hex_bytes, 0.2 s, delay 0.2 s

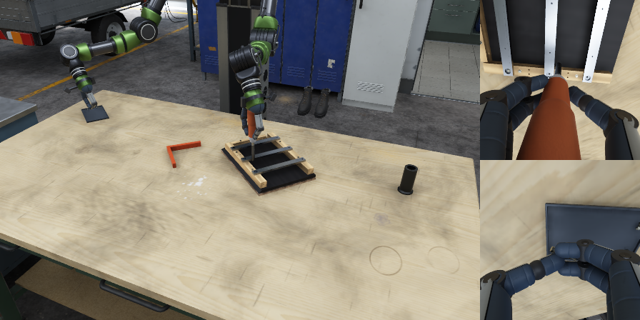R -640 711 1569, 14 99 6, -59 3 81, 0, tips 0 -4 128, 12 4 130, -12 4 130. L 40 606 1136, 0 100 1, 42 1 -91, 19, tips 0 16 144, 12 -22 146, -12 -19 146. Base. Camera 764, 0 53 85, 100 0 0

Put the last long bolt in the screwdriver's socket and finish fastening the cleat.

800800800800800800FFC800800800800800800800800800800800800800800800F7B800800800800800800800800800800800800
